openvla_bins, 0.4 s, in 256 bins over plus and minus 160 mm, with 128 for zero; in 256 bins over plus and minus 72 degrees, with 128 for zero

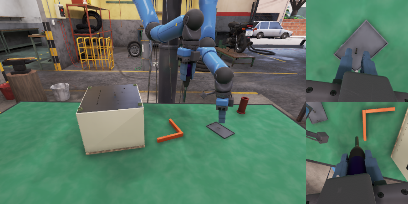R 151 -112 693, -1 89 46, -89 20 -41, 31. L 344 85 777, 14 91 39, -44 41 -80, 21. Base. Camera 492, 1 -89 -46

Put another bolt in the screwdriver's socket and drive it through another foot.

128 128 128 128 128 128 58 129 136 132 128 128 128 32 128 128 128
